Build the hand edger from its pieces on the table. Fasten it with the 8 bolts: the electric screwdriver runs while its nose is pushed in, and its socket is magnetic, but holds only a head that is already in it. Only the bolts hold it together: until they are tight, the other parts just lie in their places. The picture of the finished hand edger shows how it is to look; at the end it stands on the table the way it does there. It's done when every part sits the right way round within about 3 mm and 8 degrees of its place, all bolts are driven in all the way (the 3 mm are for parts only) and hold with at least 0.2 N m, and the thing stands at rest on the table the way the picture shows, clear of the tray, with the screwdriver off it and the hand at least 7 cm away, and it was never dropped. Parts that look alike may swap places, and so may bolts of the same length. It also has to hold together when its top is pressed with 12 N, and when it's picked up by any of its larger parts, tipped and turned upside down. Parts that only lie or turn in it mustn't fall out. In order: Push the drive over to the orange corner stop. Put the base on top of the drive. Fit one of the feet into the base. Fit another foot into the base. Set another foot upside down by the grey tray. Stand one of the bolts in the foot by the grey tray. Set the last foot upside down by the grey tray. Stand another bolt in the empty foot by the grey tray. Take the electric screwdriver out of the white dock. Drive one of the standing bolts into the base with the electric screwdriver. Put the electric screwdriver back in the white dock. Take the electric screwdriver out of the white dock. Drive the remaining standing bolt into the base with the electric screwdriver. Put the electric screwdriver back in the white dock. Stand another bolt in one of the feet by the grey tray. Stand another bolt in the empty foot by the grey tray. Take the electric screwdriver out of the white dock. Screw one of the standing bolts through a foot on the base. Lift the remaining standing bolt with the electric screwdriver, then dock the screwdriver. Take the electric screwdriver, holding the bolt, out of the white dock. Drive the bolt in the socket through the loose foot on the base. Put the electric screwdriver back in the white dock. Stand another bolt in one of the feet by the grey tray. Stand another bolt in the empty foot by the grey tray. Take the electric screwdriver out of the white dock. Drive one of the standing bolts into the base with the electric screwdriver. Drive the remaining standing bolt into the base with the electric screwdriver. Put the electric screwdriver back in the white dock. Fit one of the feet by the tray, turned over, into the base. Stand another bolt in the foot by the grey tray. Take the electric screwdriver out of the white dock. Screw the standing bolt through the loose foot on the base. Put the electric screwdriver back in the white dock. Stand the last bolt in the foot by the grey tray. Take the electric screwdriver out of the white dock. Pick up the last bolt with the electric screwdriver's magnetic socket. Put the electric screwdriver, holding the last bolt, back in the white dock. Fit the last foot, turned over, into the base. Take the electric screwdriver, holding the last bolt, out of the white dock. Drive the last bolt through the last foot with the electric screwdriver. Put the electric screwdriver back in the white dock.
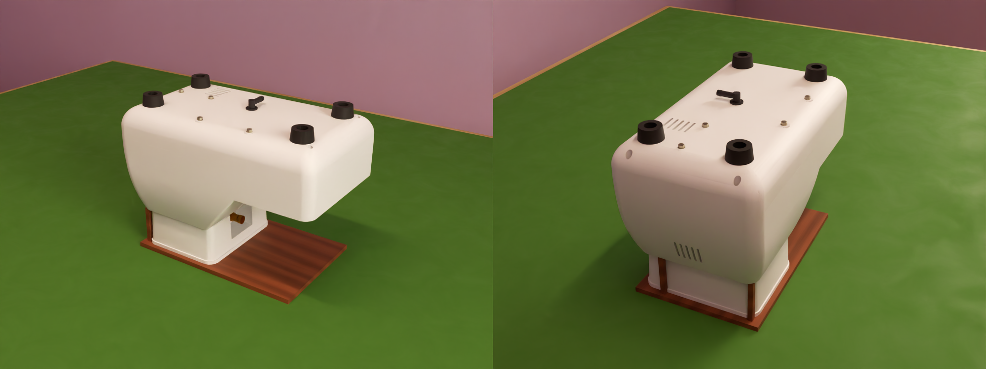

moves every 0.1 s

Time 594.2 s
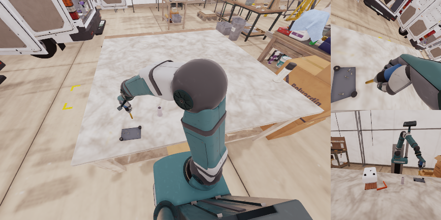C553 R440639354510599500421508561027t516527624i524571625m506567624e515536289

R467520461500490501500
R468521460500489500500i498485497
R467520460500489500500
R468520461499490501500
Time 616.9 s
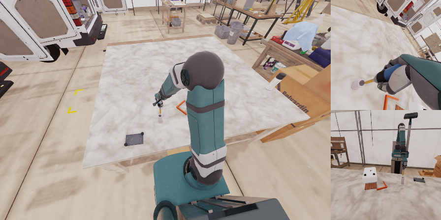C553 R490663384511599498453507588026t515527624i524570625m506567625e522542308

hold
R499499499499500500500
hold
Rt504526491
Rm500490496
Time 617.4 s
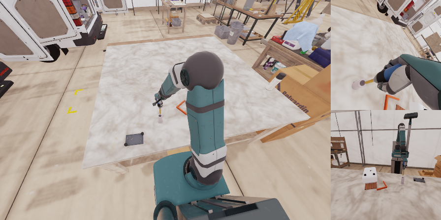C553 R490663384511599497453508588026t515527624i524570625m506567625e522542308

hold
hold
hold
hold
hold
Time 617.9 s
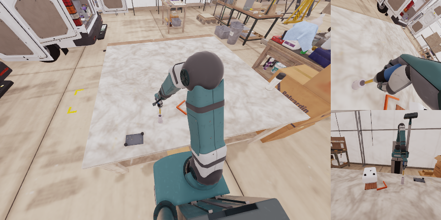C553 R490663384511599497453508588026t516527624i524571625m506567625e522542308

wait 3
Ri497484496
hold
hold
R500501500t502526490
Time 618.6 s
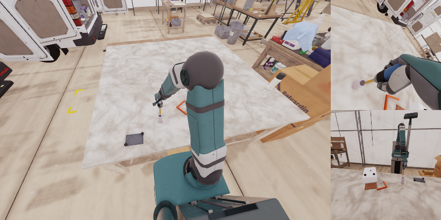C553 R490663384511599497453508588026t516527624i523571625m506567625e522542308

R499508499
R499515499
R499522499
R499526500500499500500
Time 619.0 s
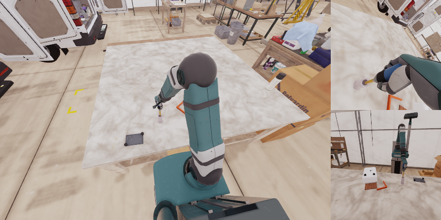C553 R490671384511599497453508588026t516527624i523571625m506567625e520545312

R499528501499499499500
R498528502
R499525502499500500500
R499519501499500500500
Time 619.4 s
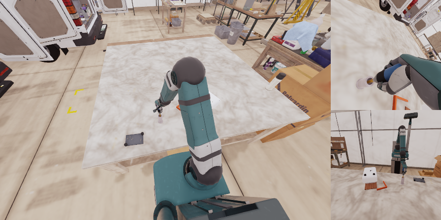C553 R490682385512599495453510588026t516527624i523571625m506567625e517552321

R499513499
R499510499
R500508499t501526491
R500508499
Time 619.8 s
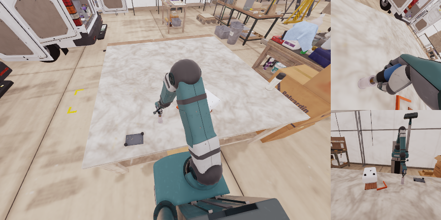C553 R489688384512599495453511587026t515527624i523571625m506567625e515555324

R499508499
R499507500
R499504500i499485496
hold
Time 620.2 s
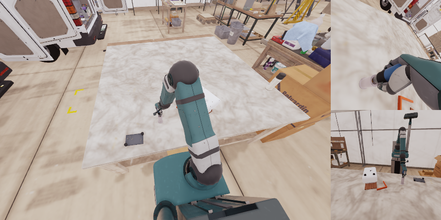C553 R489691384512599494453511587026t514527624i523570625m506567625e514557326

hold
hold
R500499500t503524492i498486496m500491496
Rt501511497i499494498m500496498
Rt500499500i500501500m500501500
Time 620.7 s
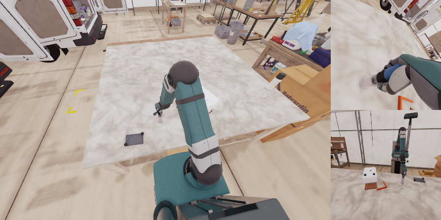C553 R489691384512599495453511587027t514527624i524571625m506567625e514557326

Rt500498500i500503500m500503500
Rt500496500i500504500m500504500
Rt500493500i500506500m500506500
Rt501494500
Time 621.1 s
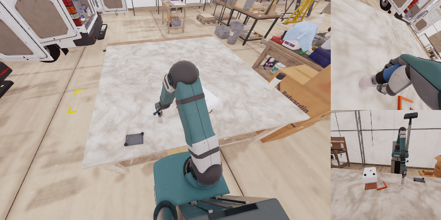C553 R489691384512599495453510587039t514521624i524577625m506573625e514557326

Ri500499500
Rt501497500i500499500m501503500
Rt500486500i500511500m501514500
Rt500486500i500513500m500514500
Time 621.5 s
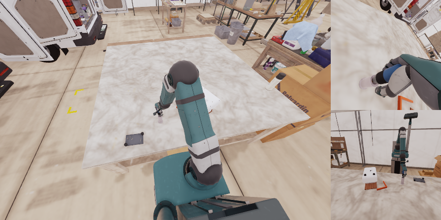C553 R489691384512599495453510587049t515515624i524579625m506579625e514557326

Rt500489500
Rm500504500
hold
hold
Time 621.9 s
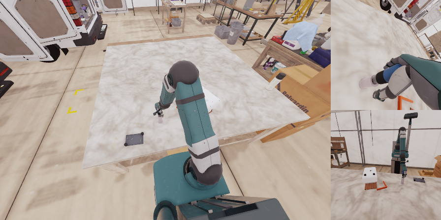C553 R489691384512599495453510587070t515504624i524589625m506589625e514557326

R501494500
R501484500
R501472500
R501462500
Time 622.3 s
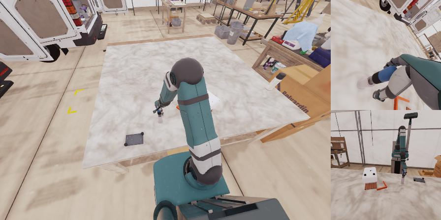C553 R489682384512599495453510587070t515504624i524589625m506589625e516553322

R500457500
R500457500
R500465500
R500475500
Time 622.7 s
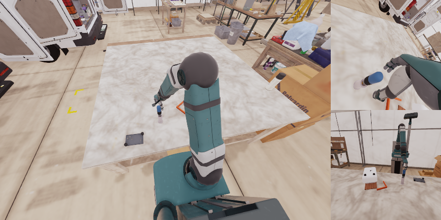C553 R489665384512599495453510587070t515504624i524589625m506589625e520544311

R499486500
hold
hold
hold
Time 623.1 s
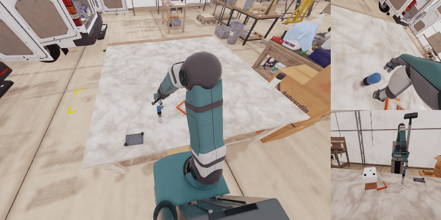C553 R489663384512599495453510587070t515504624i524589625m506589625e521542309

hold
R501500500
R501499499500502501500
R502497497501505503500
R503495496502507505500
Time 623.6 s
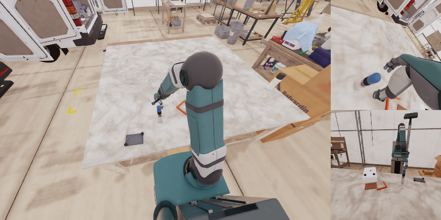C553 R489663384509599495455509589070t515504624i524589625m506589625e522542308

R503495495502508506500
R502496496502506505500
R501498496501504503500
R501498498500503502500
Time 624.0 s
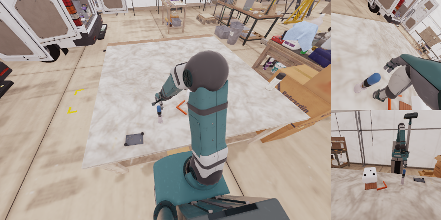C553 R490661382502600497463504593070t515504624i524589625m506589625e523540305

hold
R500500500500500500500
hold
hold
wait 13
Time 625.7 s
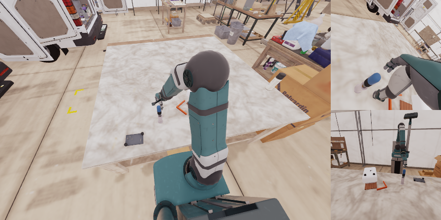C553 R490661382501600497464504593070t515504624i524589625m506589625e523540305

hold
hold
hold
hold
hold
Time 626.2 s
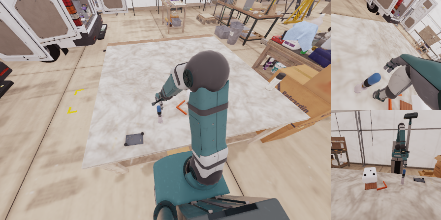C553 R490661382501600497464504593070t515504624i524589625m506589625e523540305

hold
hold
hold
hold
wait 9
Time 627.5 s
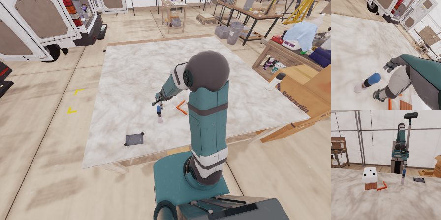C553 R490661382501600497464504593070t515504624i524589625m506589625e523540305

R499503503499499499500
R496508507497497497500
R493517510495495495500
R492526511495494495500
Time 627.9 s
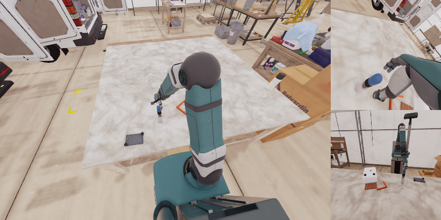C553 R488665384506600493461509591070t515504624i524589625m506589625e521543310

R494533508496495496500
R498536503
R501535499t500501500m500499500
R502531497500500500500
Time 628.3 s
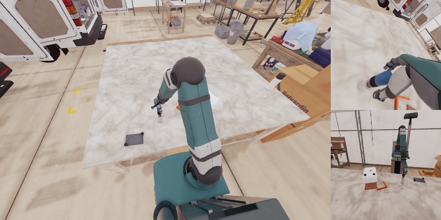C553 R487681386510599489457514589069t515505624i524589625m506589625e516551320

R501525497t500505500i500495500m500495500
R501520499t500505500i500497500m500498500
R501516499t501513500i500494500m500495500
R500513499t501523498i499489500m500490499
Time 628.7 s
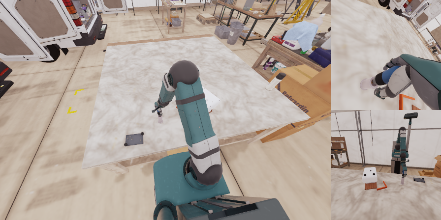C553 R488690385510599489457514589055t516514624i524584625m506584625e514557326

R500508500t502531494i499484498m500484497
R500504500t502527493i499483498m500484497
Rt499489501i501502500m500502501
Rt499485502i501506501m500506502
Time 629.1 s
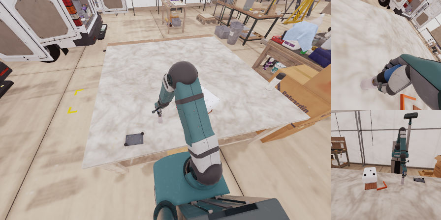C553 R488691385510599489457514589036t516524623i524574625m506574624e514558327

Rt499484502i501507501m500507502
Rt500499501i500499501m500499501
Rt500507500i500495500m500495500
hold
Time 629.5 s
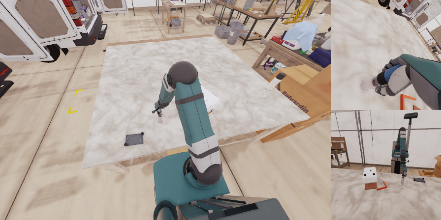C553 R487691385510599489457514589041t515519625i524575626m506575625e514558327

Rt500506500i500494500m500495500
Rt500505500i500495500m500495500
Rt500504500i500494500m500495500
Rt500505500i500500499m500500499
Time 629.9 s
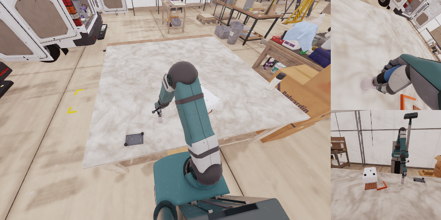C553 R488691385510599489457514589032t515523625i524570626m506570626e514558327

Rt500503499i499498499m500499499
R501502499t500506498i499496499m500497499
R500504500
R500504500
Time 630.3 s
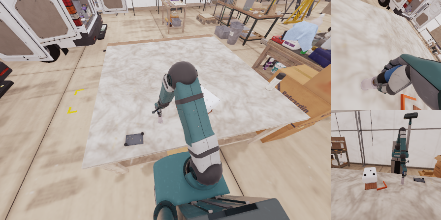C553 R487692385510599489457514589031t515524624i524570625m506570625e514558327

R501505499t501505499
hold
hold
hold
R500505499
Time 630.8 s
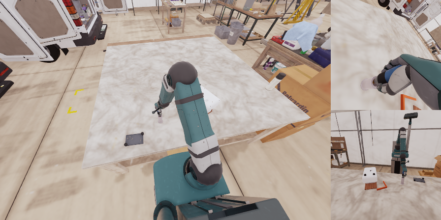C553 R487692385510599490457514589031t515524624i524569625m506570625e514559327

hold
hold
hold
hold
R501505499
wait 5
Rt501512498i499494499m500495499
Rt502522494i499489498m500491497
Rt503529490i498486496m499487495
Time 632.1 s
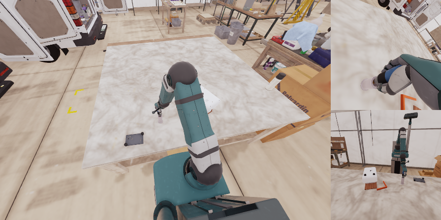C553 R487692385510599490457514589029t515525624i524569625m506569625e514559328

Rt503529490i498486496
Ri498486496
hold
hold
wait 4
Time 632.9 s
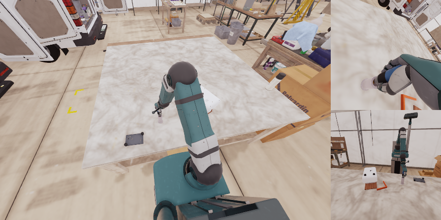C553 R487692385510599490457514589028t515526624i524568625m506569624e514559328

hold
R501503499
R501494499
R500482499i498485496
R499466500
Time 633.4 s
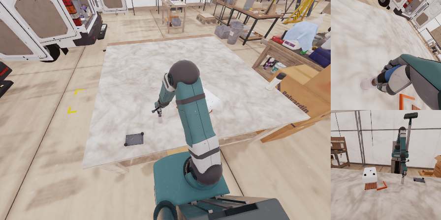C553 R488689384510599489457514589028t515526624i524569625m506569624e515556325

R499456500
R500453501
R501454502
R503456507500501500500
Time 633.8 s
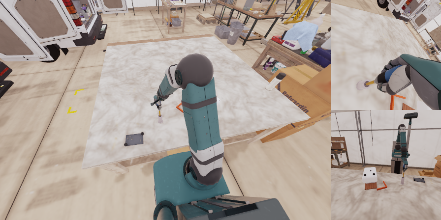C553 R488668385510599489457514589028t515526624i524569625m505569624e519546314

R506459514500503500500m500488496
R515465523500505500500
R523470531501507500500
R526473535501508501500
